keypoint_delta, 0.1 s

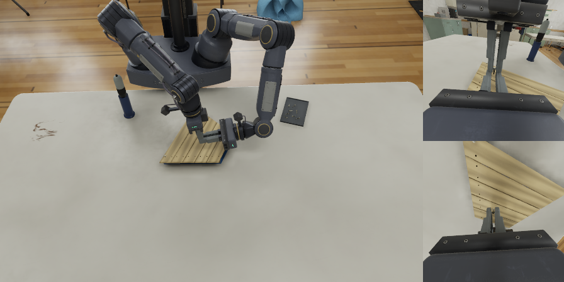R -74 900 768, 15 99 1, -10 0 100, 6. L -68 923 767, -98 16 -9, -9 0 100, 9. Base. Camera 1011, -3 77 63, 100 4 0

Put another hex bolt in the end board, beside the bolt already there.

R500500500499500506500500494 L507499500500500505501500496 B500500500
